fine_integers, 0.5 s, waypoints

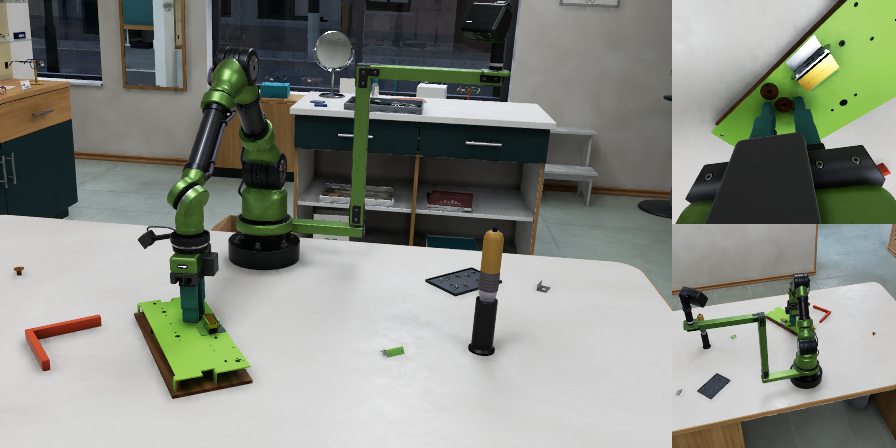R 417 -40 43, 0 2 -100, 100 0 0, 26. Camera 1586 345 612, -95 -10 -31, -12 99 4
41677,-4039,4319,-22043,-22145,-210,2602

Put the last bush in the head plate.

41638,-4016,5598,-22041,-22146,-212,2629
